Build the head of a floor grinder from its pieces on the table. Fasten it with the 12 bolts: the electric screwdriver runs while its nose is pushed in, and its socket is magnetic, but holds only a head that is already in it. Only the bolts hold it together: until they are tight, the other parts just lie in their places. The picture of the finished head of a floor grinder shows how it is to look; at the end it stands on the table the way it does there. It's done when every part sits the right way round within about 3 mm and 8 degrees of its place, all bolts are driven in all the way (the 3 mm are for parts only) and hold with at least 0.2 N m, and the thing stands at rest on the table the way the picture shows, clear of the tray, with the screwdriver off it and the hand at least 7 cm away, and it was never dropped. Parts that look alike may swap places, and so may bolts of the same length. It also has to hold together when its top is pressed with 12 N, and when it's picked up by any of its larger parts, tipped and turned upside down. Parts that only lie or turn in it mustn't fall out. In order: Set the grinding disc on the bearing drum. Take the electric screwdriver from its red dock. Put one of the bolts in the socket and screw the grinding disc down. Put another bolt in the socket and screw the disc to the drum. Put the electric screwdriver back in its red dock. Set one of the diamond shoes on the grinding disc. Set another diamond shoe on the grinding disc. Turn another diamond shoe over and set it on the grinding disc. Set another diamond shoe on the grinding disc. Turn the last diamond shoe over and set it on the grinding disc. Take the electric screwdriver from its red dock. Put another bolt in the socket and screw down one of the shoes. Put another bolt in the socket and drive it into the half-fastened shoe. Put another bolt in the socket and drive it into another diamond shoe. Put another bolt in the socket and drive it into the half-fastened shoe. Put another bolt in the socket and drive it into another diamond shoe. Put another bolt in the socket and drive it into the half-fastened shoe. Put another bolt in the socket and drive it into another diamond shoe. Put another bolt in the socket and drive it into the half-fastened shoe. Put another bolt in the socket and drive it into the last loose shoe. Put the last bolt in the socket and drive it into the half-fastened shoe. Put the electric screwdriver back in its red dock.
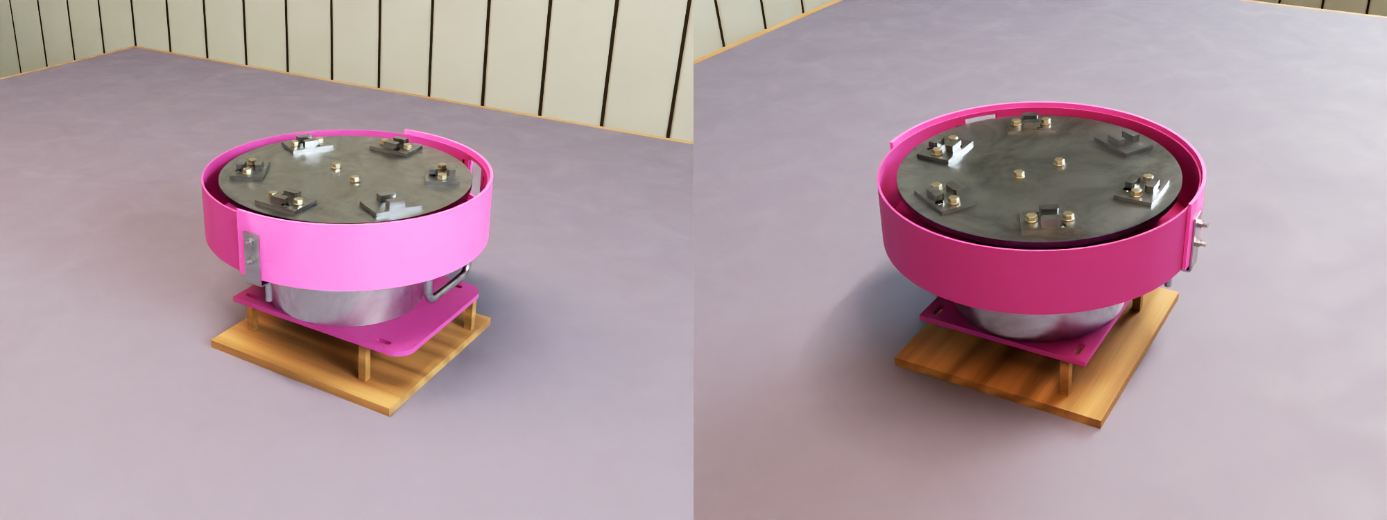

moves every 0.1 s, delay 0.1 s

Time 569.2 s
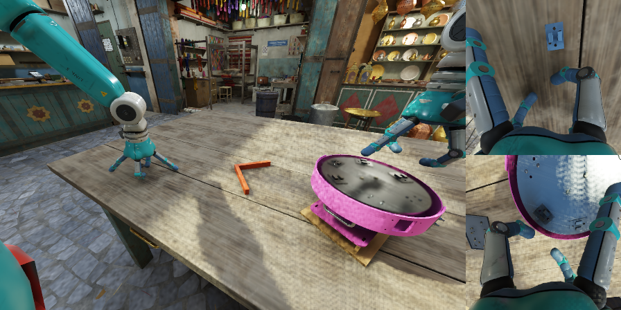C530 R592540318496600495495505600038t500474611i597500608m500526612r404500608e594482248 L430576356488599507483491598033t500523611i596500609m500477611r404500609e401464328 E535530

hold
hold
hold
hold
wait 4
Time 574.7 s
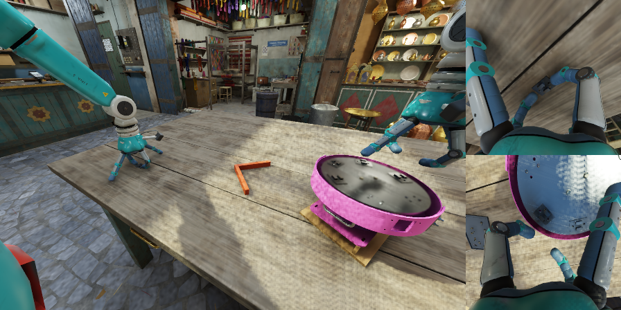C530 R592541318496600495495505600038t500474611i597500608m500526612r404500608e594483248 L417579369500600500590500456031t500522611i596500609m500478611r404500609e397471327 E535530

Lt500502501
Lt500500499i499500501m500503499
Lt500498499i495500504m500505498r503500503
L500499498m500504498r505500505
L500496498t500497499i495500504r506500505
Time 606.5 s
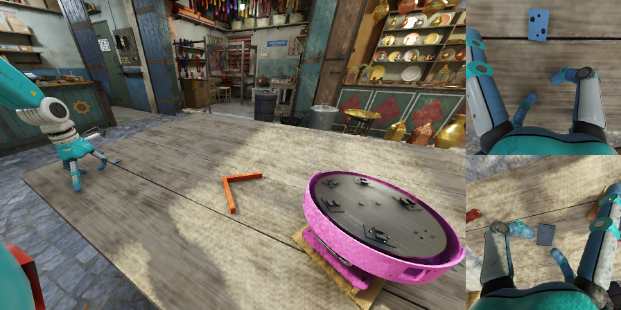C530 R610511241501600500496500600038t500474611i597500608m500526612r404500608e632467173 L382578360506599513596491528032t500523611i596500608m500477611r404500608e382465314 E535530

hold
hold
L501498502500503500500
L503497506499509502500
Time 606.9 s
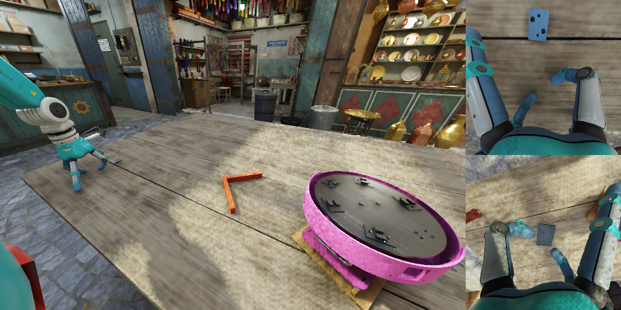C530 R610511241501600500496500600038t500474611i597500608m500526612r404500608e632467173 L382578360506599513596491527032t500523611i596500608m500477611r404500608e382465314 E535530

L506497513498519504500t500499499m500502499
L510497522497531505500t500497499i497500502m500505498r502500502
L512498528496540505500i496500504r504500504
L513499530495542505500t500497499i495500504r506500505
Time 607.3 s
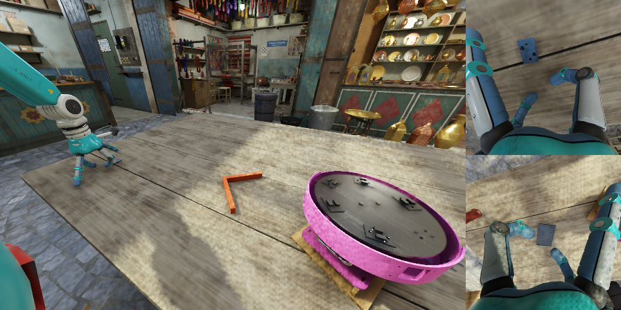C530 R610511241501600500496500600038t500474611i597500608m500526612r404500608e632467173 L385578368504600507600497491028t500521610i595500609m500479610r404500609e385468317 E535530

L512499526496537504500i495500504m500502499
L509498519497527503500t500498499i495500504m500502499r504500503
L504498510498515502500i495500504m500502500r504500503
L501498503500506501500t500498500i494500504m500502500r505500503
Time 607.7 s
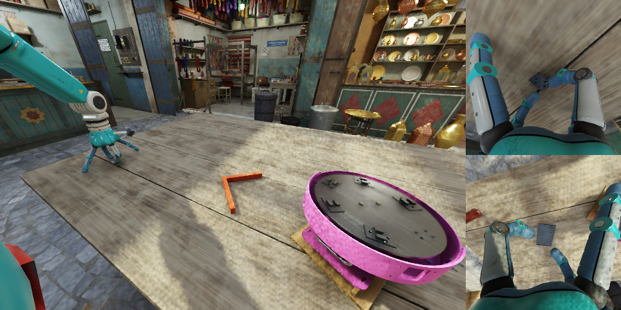C530 R610511241501600500496500600038t500474611i597500608m500526612r404500608e632467173 L389578378500600500584500446023t500518609i590500614m500482609r410500614e392476323 E535530

L500498500m500502500r505500503
L500498500500500500500t500501502i509500493m500498502r492500493
Li511500492r490500492
L500499500i510500492r491500493
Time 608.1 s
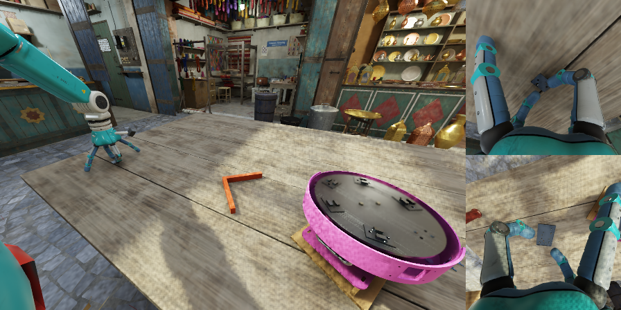C530 R610511241501600500496500600038t500474611i597500608m500526612r404500608e632467173 L390578378500600500582500443022t500518610i589500614m500483610r411500614e393477323 E535530

hold
Lr498500499
Li503500497
L499499499i503500497
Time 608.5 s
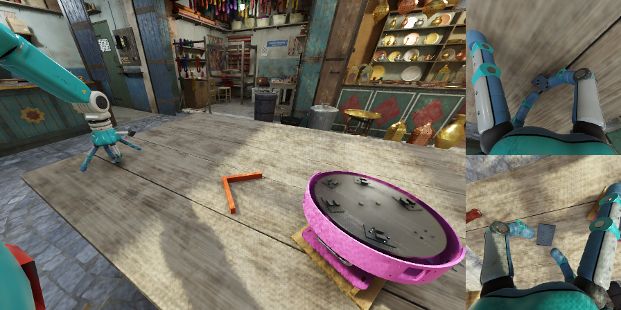C530 R610511241501600500496500600038t500474611i597500608m500526612r404500608e632467173 L390578378500600500582500443024t500519611i593500611m500481611r404500608e393477324 E535530

L499502500
L499505500
L499505499
L499502500
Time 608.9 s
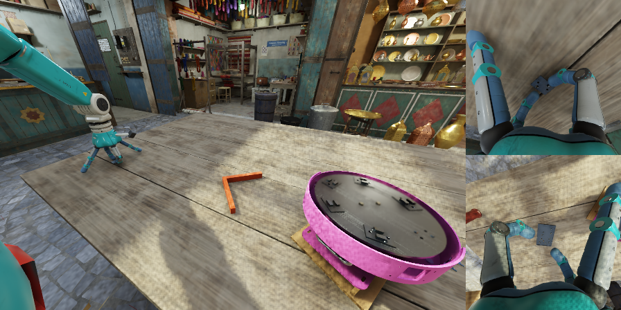C530 R610511241501600500496500600038t500474611i597500608m500526612r404500608e632467173 L389580378500600500582500443024t500519611i593500611m500481611r404500608e393479324 E535530

hold
hold
Lt500495500i503500497m500504500
hold
Lt500495500m500505500
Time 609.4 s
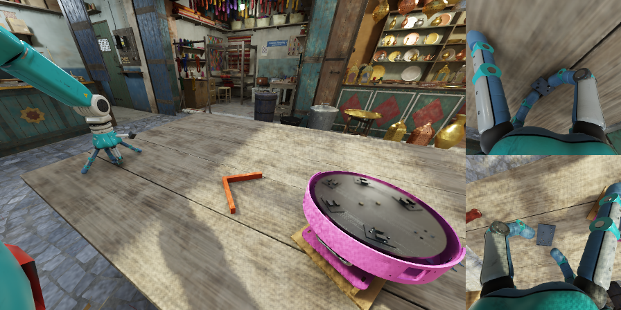C530 R610511241501600500496500600038t500474611i597500608m500526612r404500608e632467173 L389581378500600500582500443023t500518611i593500611m500482611r404500608e394479324 E535530

Lt500500499m500501500
Lt500499498i503500498m500503498r501500501
L499499499t500498498i500500499m500505497r504500503
Lt500497498i498500502r506500505
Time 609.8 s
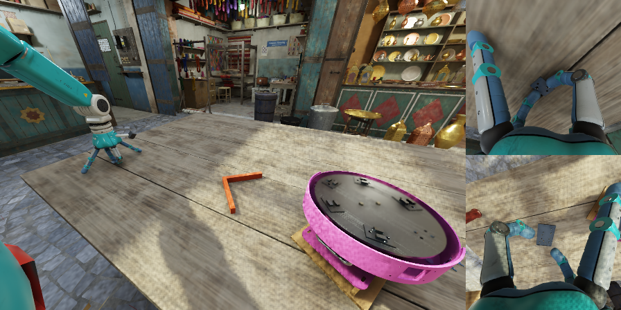C530 R610511241501600500496500600038t500474611i597500608m500526612r404500608e632467173 L389580378500600500582500443018t500515611i593500611m500484611r404500609e394479324 E535530

Lt500497499i495500504
Li495500504r505500504
Li496500503r505500504
Lr505500504
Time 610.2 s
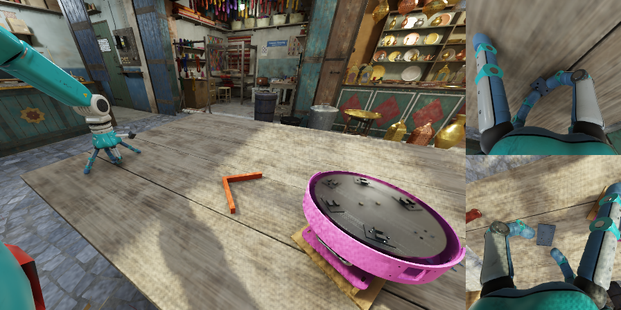C530 R610511241501600500496500600038t500474611i597500608m500526612r404500608e632467173 L389580378500600500582500443017t500515611i589500615m500484611r410500614e394479324 E535530

hold
Lr501500500
hold
hold
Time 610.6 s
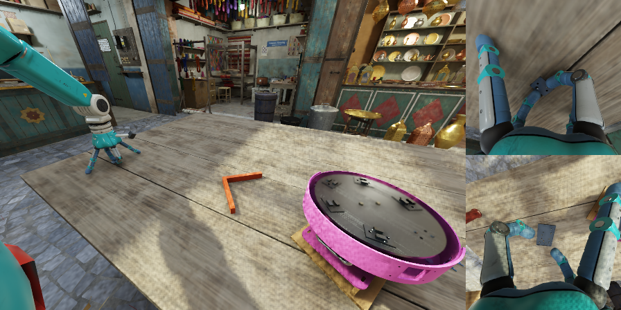C530 R610511241501600500496500600038t500474611i597500608m500526612r404500608e632467173 L389580378500600500582500443017t500515611i588500615m500484611r413500616e393479324 E535530

Lr499500499
Lm500505497
hold
hold
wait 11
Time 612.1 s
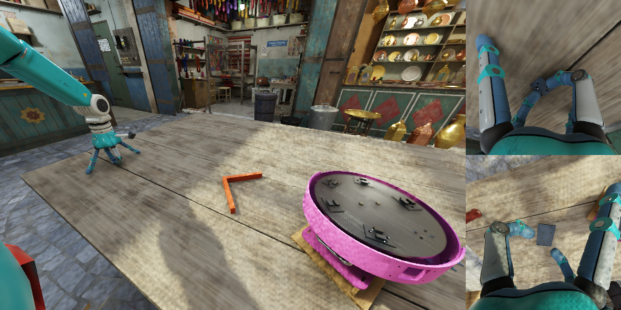C530 R610511241501600500496500600038t500474611i597500608m500526612r404500608e632467173 L389580378500600500582500443017t500515611i588500615m500484611r414500617e394479324 E535530

hold
hold
hold
hold
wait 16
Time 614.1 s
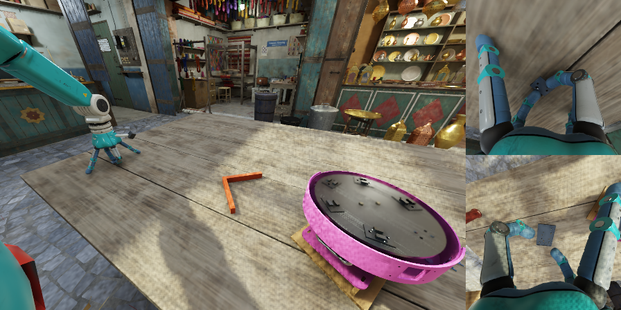C530 R610511241501600500496500600038t500474611i597500608m500526612r404500608e632467173 L389580378500600500582500443017t500515611i588500615m500484611r414500617e394479324 E535530

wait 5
R499497500 L500499500
R497494501500499501500 L500497500
R493491505501498503500 L502492499500499499500
R489490509503496505500 L506485496499498498500
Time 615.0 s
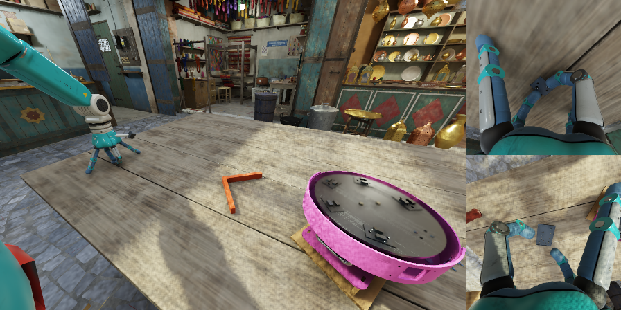C530 R609511241500600500495500600038t500474611i597500608m500526612r404500608e632467173 L389580378500600500582500443017t500515611i587500616m500485611r415500617e393479324 E535530

R483493514505493508500 L514479493497495496500i501500499
R478498519507490511500 L525477487495492493500m500505497
R475502523508489513500 L534478483493489491500
R474503525509489513500 L540478480490486489500e497482497
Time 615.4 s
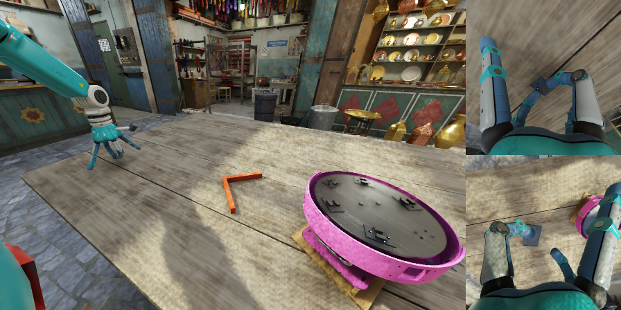C530 R602509248488599506485492599038t500474611i597500608m500526612r404500608e632469177 L396573375506600496586493450017t500515611i585500617m500485611r416500618e391472322 E535530

R473502526510489513500t500501500 L543479478489485489500
R473501525511489513500 L543481477488485489500
R472501524511489512500 L544482476487485489500
R472499525512490512500 L543480477486485490500
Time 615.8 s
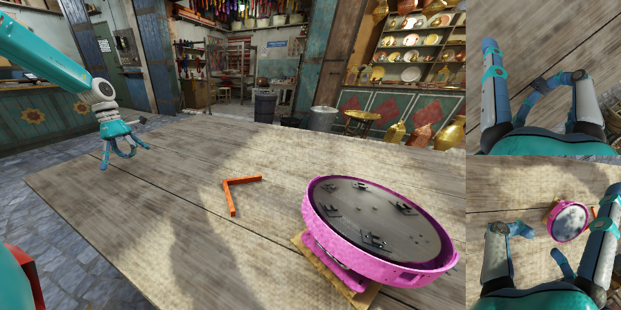C530 R590513259467593516472474592037t500475611i597500608m500526612r404500608e632479184 L415567365524596483592472473017t500515611i584500618m500485611r416500618e389468321 E535530

R473500524512490512500m500499500 L543480477485486491500
R475500524513490511500 L544481477485487491500
R475500524514491511500 L545481476485487491500
R476502524514492511500 L544481476484487492500
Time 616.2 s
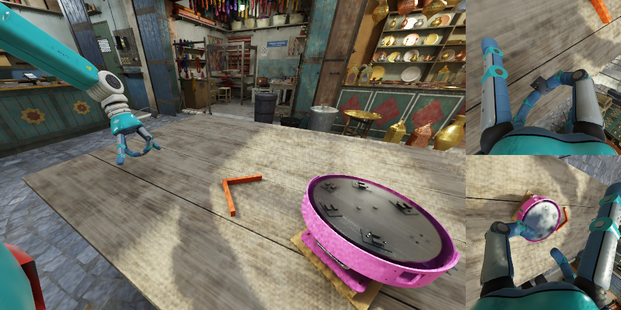C530 R577513271448581526465452580037t500475611i597500608m500525612r404500608e630488192 L435558354542586470590456501017t500515611i584500618m500485611r416500618e389466320 E535530

R475503523514492511500m500499500 L543480475483488492500
R473502523514492510500 L543479475483489493500e506499504
R472502523515493510500 L543479477482489493500
R473502523515493510500 L543479479482490493500
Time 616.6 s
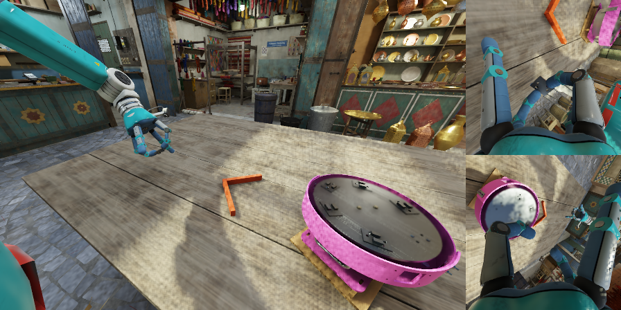C530 R566513282432565534465431563036t500475611i597500608m500524611r404500608e625499199 L455549343557571460582451529017t500515611i584500618m500485611r416500618e390464321 E535530

R473501523516494510500t500501500 L542480479481491494500
R473502524516495510500 L542483478480491494500
R474502525516495509500 L544484478480492494500
R474501524517496509500 L544483479480493495500e515510511
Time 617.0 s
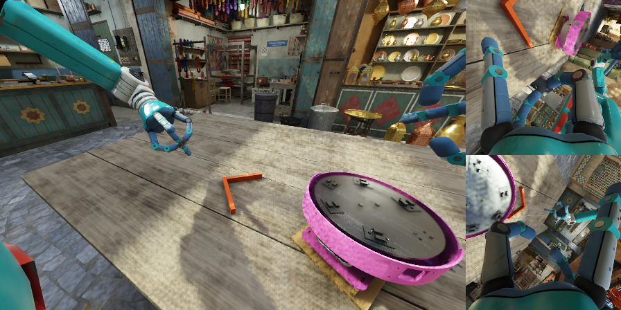C530 R553513293420545540472413541035t500476611i597500608m500524611r404500608e617511206 L474540334570552451571456555017t500515611i584500618m500485611r416500618e394466324 E535530

R474501523517497509500m500499500 L543483478480494495500
R474502522516497509500 L544483475480494495500
R475502521513498507500e475516516 L544483474479495496500
R477500518509499505500 L544483476479496496500
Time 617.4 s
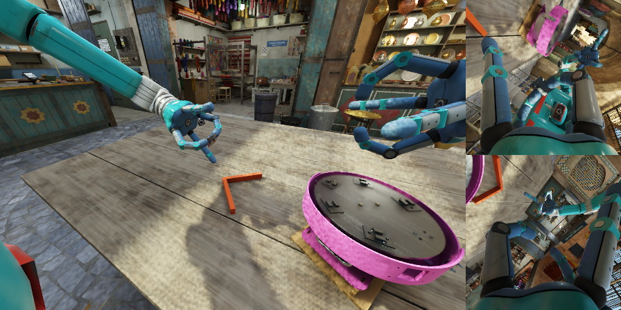C530 R542514304413523543483403516034t500476611i597500608m500523611r404500608e605523213 L494532324578531445562471573017t500515611i584500618m500485611r416500618e400471329 E535530

R480498515505500503500 L543483478480497496500e524518511
R481499513502500501500 L541483479481498496500
R484500509 L534485482484499496500
R490499506 L523489488489499497500
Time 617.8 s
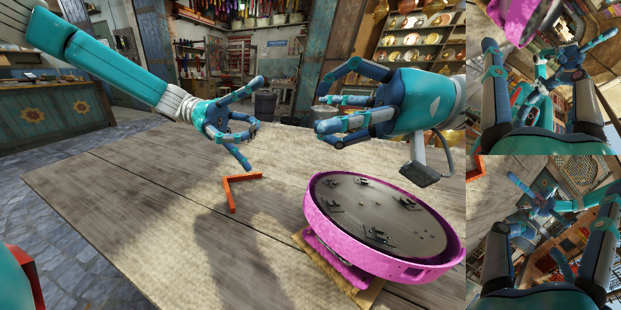C530 R533514311411514544488401507034t500476611i596500608m500523611r404500608e597525220 L513524314581509442558492581017t500515611i584500618m500485611r416500618e411479333 E535530

R494498502 L513493493494499499500
L505496496
hold
hold
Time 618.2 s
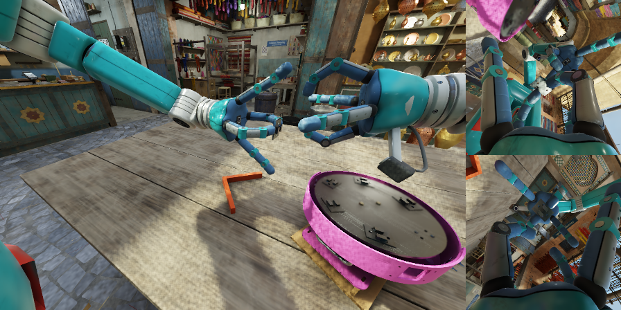C530 R530514313411515544488401507034t500476611i596500608m500523611r404500608e595524222 L520521310582500443557500582017t500515611i584500618m500485611r416500618e415483334 E535530

hold
hold
hold
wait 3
R497502498501502501500
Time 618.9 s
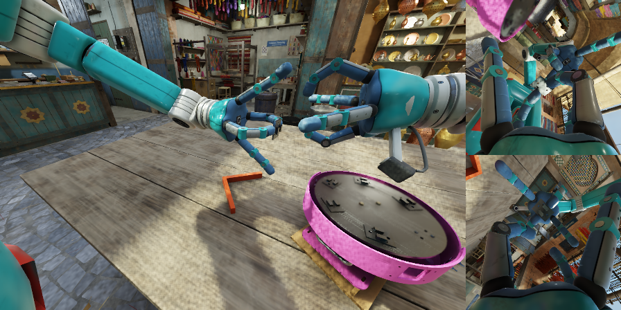C530 R530514313411515544487401508034t500476611i597500608m500523611r404500608e596524222 L520521310582501443557500582017t500515611i584500618m500485611r416500618e415483334 E535530

R494506495503504503500
R489511492504507505500
R485514491505509506500
R484511492504508506500
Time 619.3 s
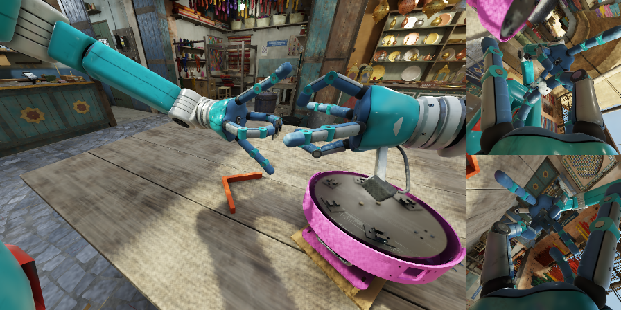C530 R526518311414508551493400504034t500476611i596500608m500523611r404500608e593530217 L520521310582501443557500582017t500515611i584500618m500485611r416500618e415483334 E535530

R485507494503507504500
R489504497502504502500
R494501500
hold
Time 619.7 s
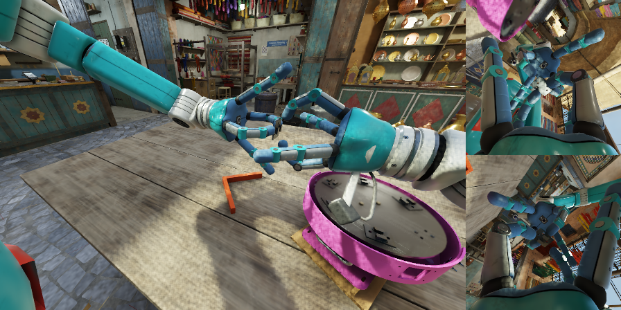C530 R521522309419501558499400500034t500476611i596500608m500523611r404500608e587537211 L520521310582501443557500582017t500515611i584500618m500485611r416500618e415483334 E535530

hold
hold
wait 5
R498498500
R496499502
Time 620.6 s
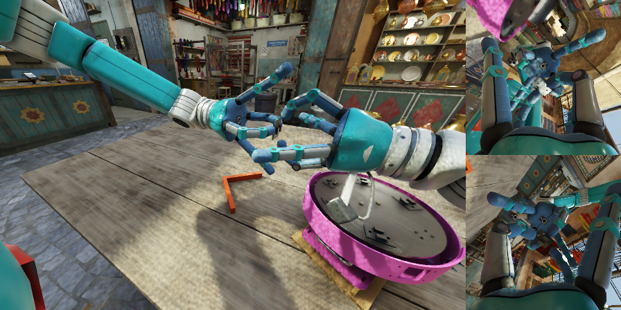C530 R521522310419501558499400500034t500476611i596500608m500523611r404500608e586537211 L520521310582501443557500582017t500515611i584500618m500485611r416500618e415483334 E535530

R495499503
R496498502
R497497500
hold
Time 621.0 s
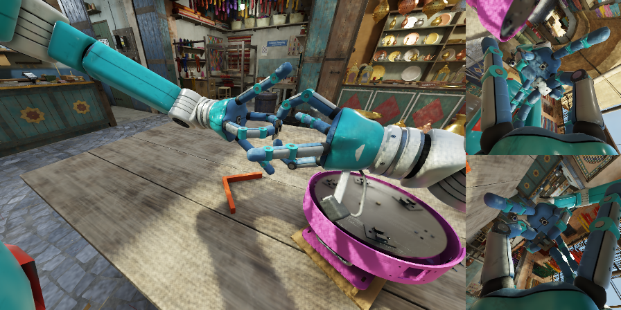C530 R519522311419501558499400500034t500476611i596500608m500523611r404500608e585537213 L520521310582501443557500582017t500515611i584500618m500485611r416500618e415483334 E535530

hold
Rm500499500
Rt500505500m500495500
hold
Rm500495500
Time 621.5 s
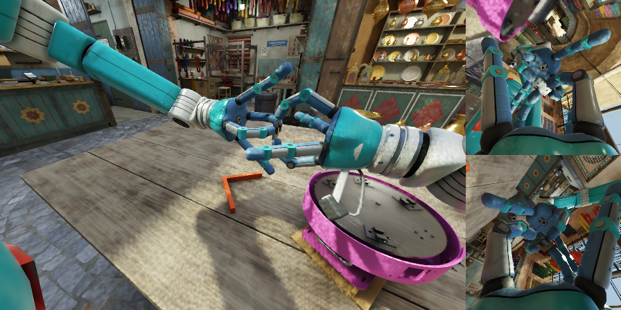C530 R519522311419501558499400500028t500479611i596500608m500520612r404500608e585537213 L520521310582501443557500582017t500515611i584500618m500485611r416500618e415483334 E535530

Rt500499499m500499499
Rt500501498i499500501m500496497r501500501
Rt500502498i496500503m500495497r503500503
Ri494500505r505500504
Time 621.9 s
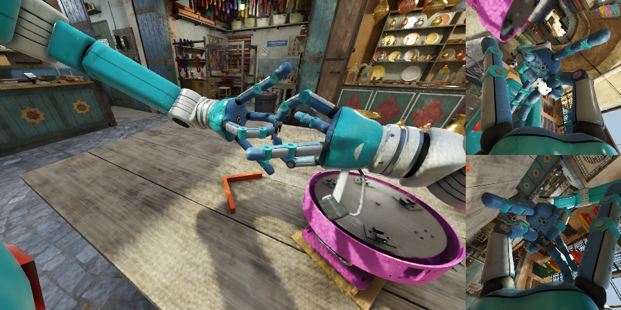C530 R519522311419501558499400500027t500479611i596500609m500519611r404500608e585537213 L520521310582501443557500582017t500515611i584500618m500485610r416500618e415483334 E535530

Rr505500504
Rt500503498i495500504r505500504
Ri495500504r505500504
Ri495500504r505500504
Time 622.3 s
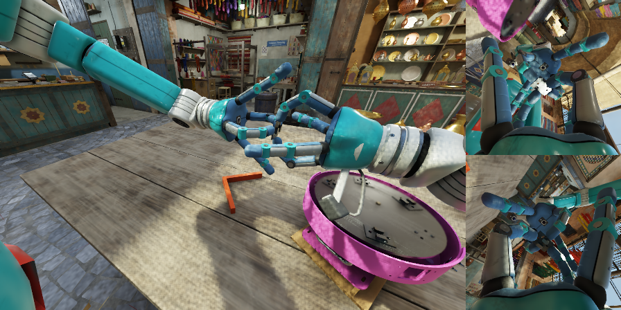C530 R519522311419501558499400500026t500479611i590500614m500518610r409500613e585537213 L520521310582501443557500582017t500515611i584500618m500485610r416500618e415483334 E535530

Rr506500504
Ri499500500r506500504
Ri501500499
Rr504500502
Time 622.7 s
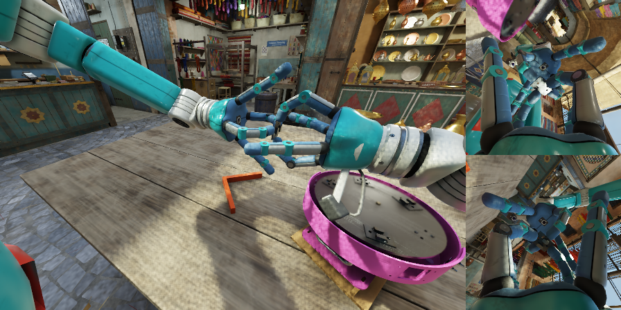C530 R519522311419501558499400500026t500479611i586500617m500518610r416500617e585537213 L520521310582501443557500582017t500515611i584500618m500485610r416500618e415483334 E535530

Lt500498499i503500498m500503499r497500498
Lt500499500i501500499m500501500r499500499
Lt500501500i501500500m500499500r499500500
Lt500503500m500497500
Rt500503499 Lt500504500m500496500
Lt500505500i502500499m500495500r498500498
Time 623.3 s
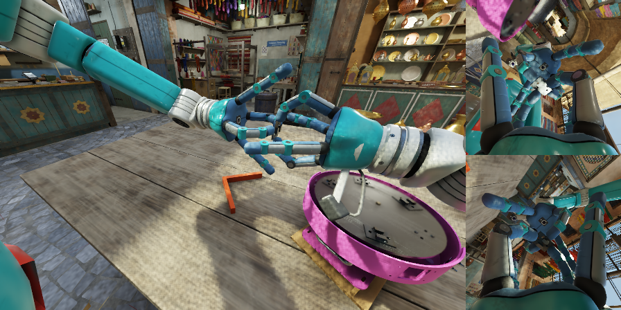C530 R519522311419501558499400500026t500479611i585500618m500518611r419500619e585537213 L520521310582501443557500582018t500516611i584500618m500484610r417500619e415483334 E535530

Lt500504500i506500495r493500495
R500498500t500503498 Li508500494r491500493
Li505500496m500499501r490500493
Lr493500494
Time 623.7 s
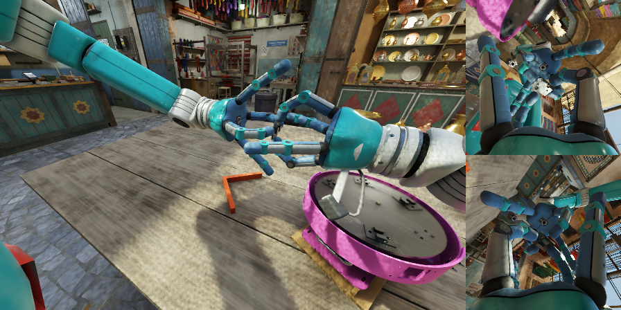C530 R519522311419501558499400500025t500480611i585500618m500518610r419500619e585537213 L520521310582501443557500582028t500521611i587500616m500480610r412500615e415483334 E535530

Rm500496498 Li508500494
Lr497500498
hold
Rt500503499 Li503500497
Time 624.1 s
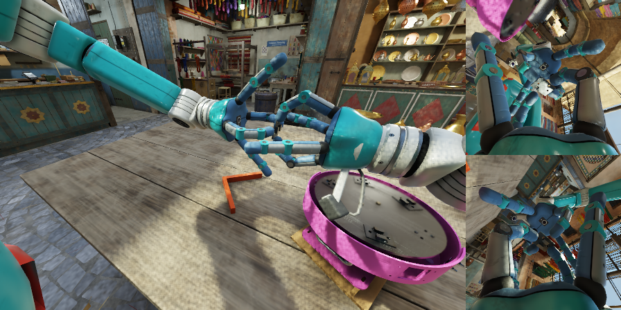C530 R519522311419501558499400500025t500480610i585500618m500518611r419500619e585537213 L520521310582501443557500582029t500521611i592500612m500479611r405500609e415483334 E535530

Li503500497
Li503500497
Li503500497
hold
